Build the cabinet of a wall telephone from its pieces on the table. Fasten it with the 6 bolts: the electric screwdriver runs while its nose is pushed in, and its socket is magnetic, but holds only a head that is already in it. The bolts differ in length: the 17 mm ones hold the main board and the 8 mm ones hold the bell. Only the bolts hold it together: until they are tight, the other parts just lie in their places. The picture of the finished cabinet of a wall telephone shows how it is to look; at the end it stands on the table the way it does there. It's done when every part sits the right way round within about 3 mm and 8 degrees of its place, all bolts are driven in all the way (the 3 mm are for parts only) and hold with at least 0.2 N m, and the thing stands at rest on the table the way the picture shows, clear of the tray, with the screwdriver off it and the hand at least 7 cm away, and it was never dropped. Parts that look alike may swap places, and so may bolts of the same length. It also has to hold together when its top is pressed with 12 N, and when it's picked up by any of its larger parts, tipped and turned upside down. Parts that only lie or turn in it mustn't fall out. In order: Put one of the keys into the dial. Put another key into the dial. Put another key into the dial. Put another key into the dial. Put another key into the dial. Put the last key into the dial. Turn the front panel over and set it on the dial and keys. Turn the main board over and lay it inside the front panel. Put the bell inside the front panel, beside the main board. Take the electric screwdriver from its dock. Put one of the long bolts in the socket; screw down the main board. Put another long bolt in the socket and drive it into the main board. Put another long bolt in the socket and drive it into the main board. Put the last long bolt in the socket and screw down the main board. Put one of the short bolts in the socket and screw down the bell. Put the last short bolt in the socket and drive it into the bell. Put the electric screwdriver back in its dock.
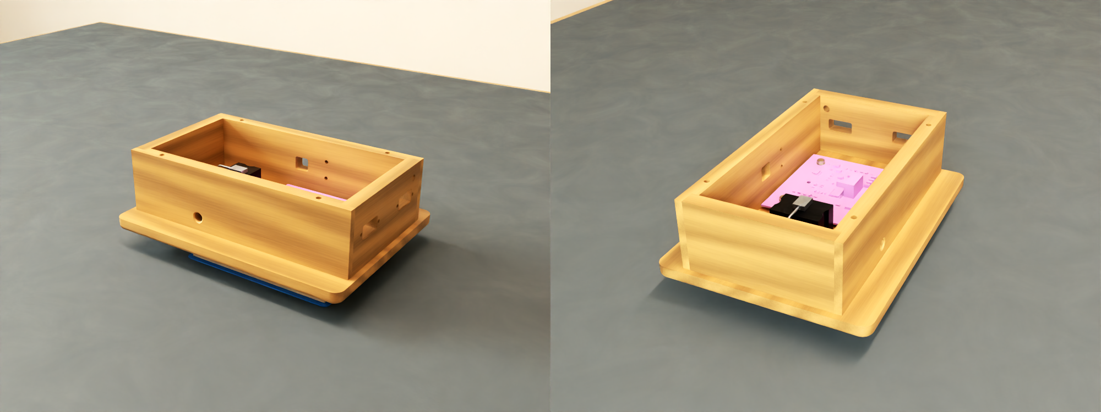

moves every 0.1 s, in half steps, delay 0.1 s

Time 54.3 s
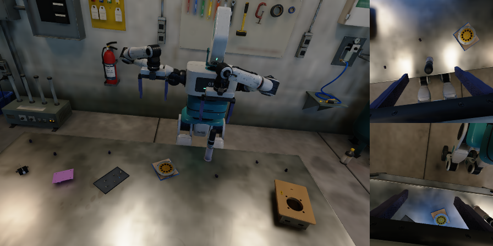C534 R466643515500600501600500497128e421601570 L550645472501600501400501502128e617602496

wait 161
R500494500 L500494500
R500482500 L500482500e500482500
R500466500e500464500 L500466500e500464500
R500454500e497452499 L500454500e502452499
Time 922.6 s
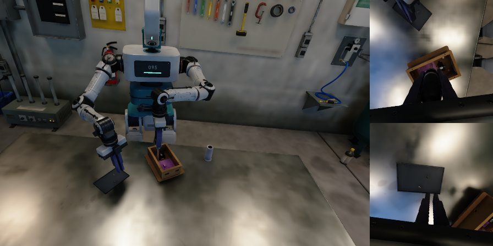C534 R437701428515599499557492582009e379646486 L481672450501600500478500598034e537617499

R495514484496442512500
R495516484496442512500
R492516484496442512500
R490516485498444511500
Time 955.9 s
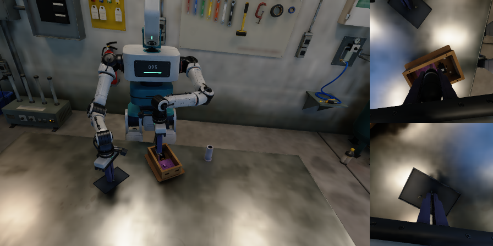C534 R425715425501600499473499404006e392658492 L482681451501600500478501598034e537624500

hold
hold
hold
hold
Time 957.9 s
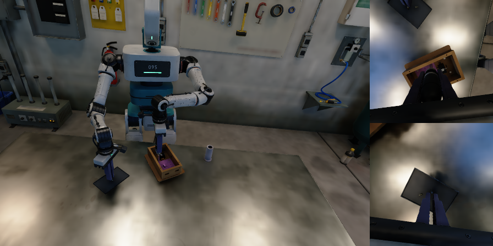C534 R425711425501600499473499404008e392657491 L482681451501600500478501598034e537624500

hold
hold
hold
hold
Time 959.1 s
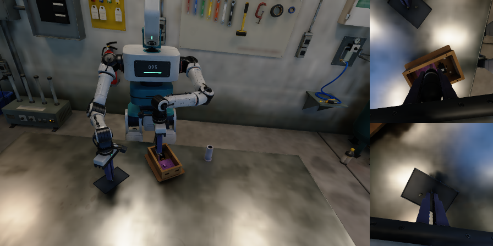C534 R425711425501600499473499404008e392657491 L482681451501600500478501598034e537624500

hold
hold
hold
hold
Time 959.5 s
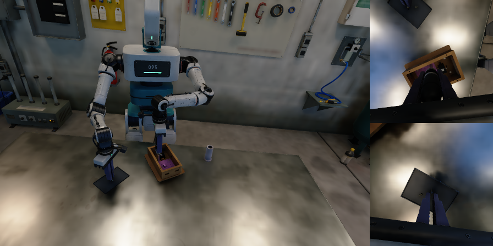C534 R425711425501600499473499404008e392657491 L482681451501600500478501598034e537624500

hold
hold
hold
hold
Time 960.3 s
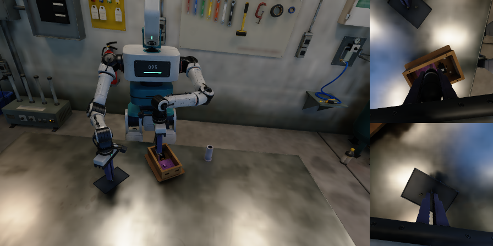C534 R425711425501600499473499404008e392657491 L482681451501600500478501598034e537624500

hold
hold
hold
hold
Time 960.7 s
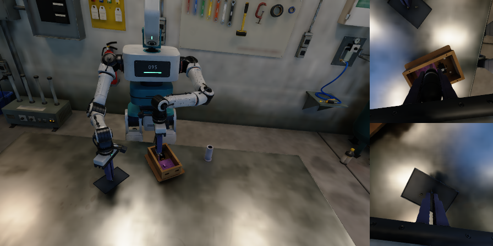C534 R425711425501600499473499404008e392657491 L482681451501600500478501598034e537624500

hold
hold
hold
hold
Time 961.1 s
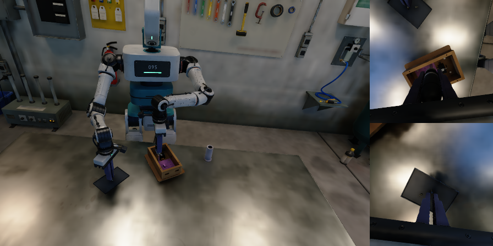C534 R425711425501600499473499404008e392657491 L482681451501600500478501598034e537624500

hold
hold
hold
hold
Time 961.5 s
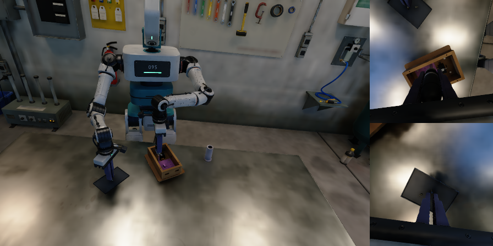C534 R425711425501600499473499404008e392657491 L482681451501600500478501598034e537624500

hold
hold
hold
hold
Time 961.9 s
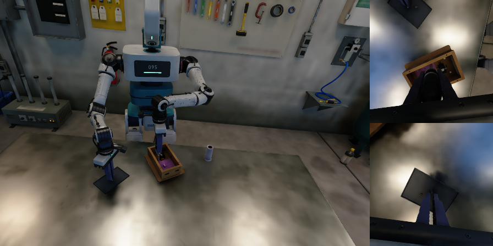C534 R425711425501600499473499404008e392657491 L482681451501600500478501598034e537624500

hold
hold
hold
hold
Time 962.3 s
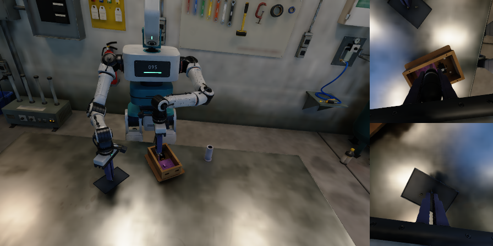C534 R425711425501600499473499404008e392657491 L482681451501600500478501598034e537624500

hold
R500502500500494500500
R500502500500478500500
R502502499500460500500
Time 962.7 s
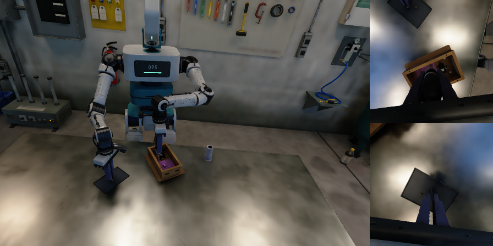C534 R425711425501600499475499403008e392657491 L482681451501600500478501598034e537624500

R502500499500446500500
R502500499500440500500
R503500498500438500500
R504500500500438500500
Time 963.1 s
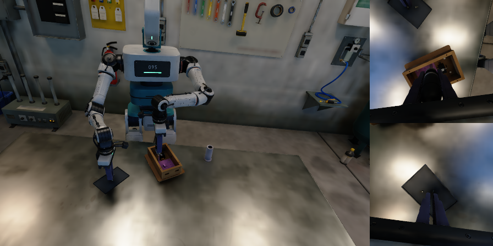C534 R425711425501600499512499401008e390656491 L482681451501600500478501598034e537624500

R504500500503440501500
R503500498501440502500
R505502497500438500500
R503502498500438500500
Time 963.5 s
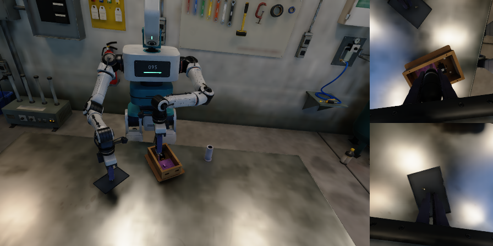C534 R426711425500600500561500420008e389653489 L482681451501600500478501598034e537624500

R504502500502438499500e488486493
R504502500502438499500
R502500499500438500500
R504498500500438500500
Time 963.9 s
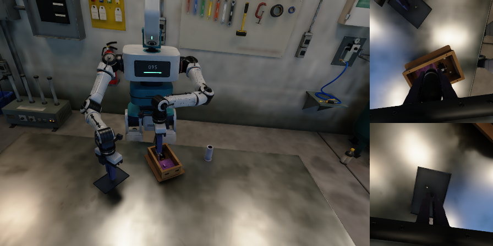C534 R427711424501600500588500452008e387651488 L482681451501600500478501598034e537624500

R504500500500440500500
R503502498500440500500
R503502498500438500500
R502500499500438500500
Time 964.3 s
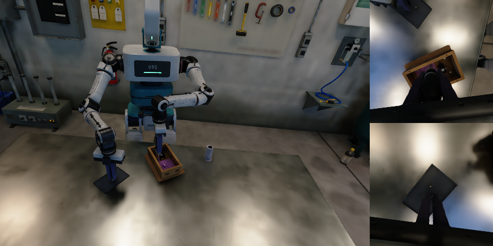C534 R428711424500600500600500502008e386649486 L482681451501600500478501598034e537624500

R503502501500438500500
R504502500500438500500
R504500500502438499500
R504500500500438500500
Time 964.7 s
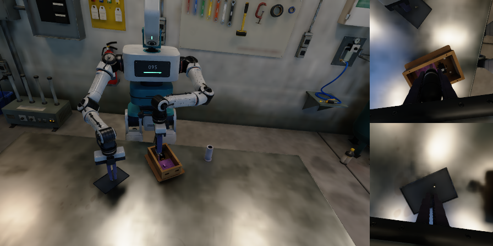C534 R429711424500600500590500543008e385648486 L482681451501600500478501598034e537624500

R504502500500438500500
R504502500500438500500
R502500499500440500500
R503500498500440500500
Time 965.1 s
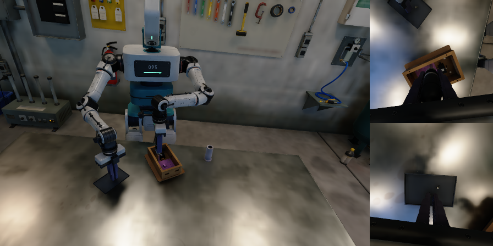C534 R430711425500600501561500579008e385646485 L482681451501600500478501598034e537624500

R503500498500438500500
R504500500500438500500e496486493
R503500501500440500500
R503500498500446500500
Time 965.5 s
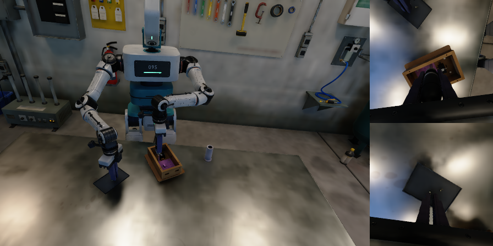C534 R430711425500600500519500598008e384644484 L482681451501600500478501598034e537624500

R503504498500458500500
R503504498500472500500
R502502499500486500500
R500502500
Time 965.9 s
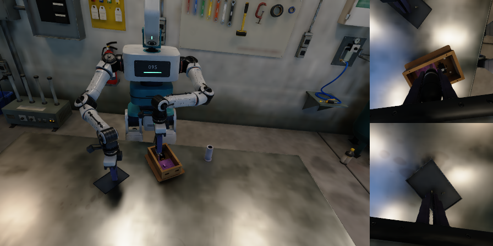C534 R431711424499600500486500599008e384643483 L482681451501600500478501598034e537624500

hold
hold
hold
hold
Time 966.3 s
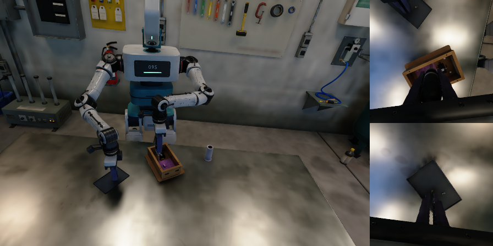C534 R431711425500600500484500599008e384643483 L482681451501600500478501598034e537624500

hold
hold
hold
hold
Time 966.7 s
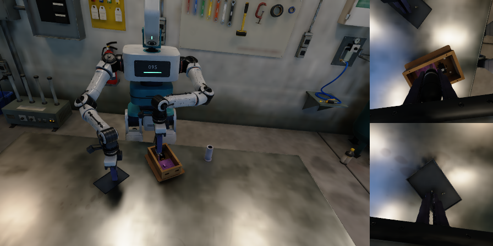C534 R431711425500600500484500599008e384643483 L482681451501600500478501598034e537624500

hold
hold
hold
hold
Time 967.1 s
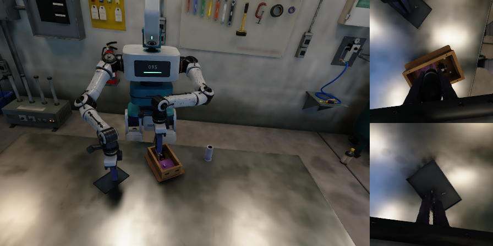C534 R431711425500600500484500599008e384643483 L482681451501600500478501598034e537624500

hold
hold
hold
hold
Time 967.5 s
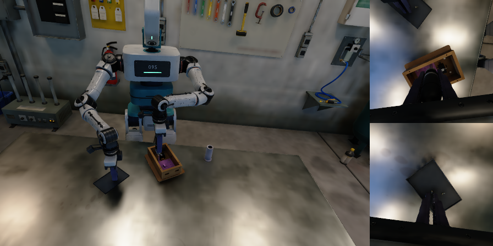C534 R431711425500600500484500599008e384643483 L482681451501600500478501598034e537624500

hold
hold
hold
hold
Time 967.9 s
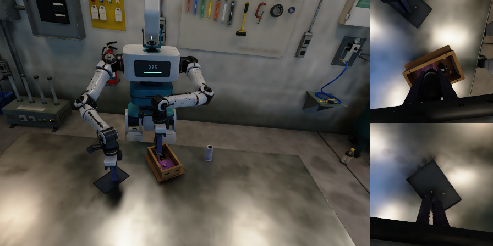C534 R431711425500600500484500599008e384643483 L482681451501600500478501598034e537624500

hold
hold
hold
hold
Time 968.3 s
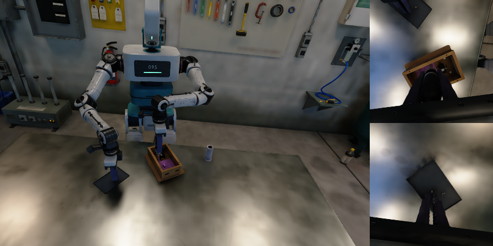C534 R431711425500600500484500599008e384643483 L482681451501600500478501598034e537624500

hold
hold
hold
hold
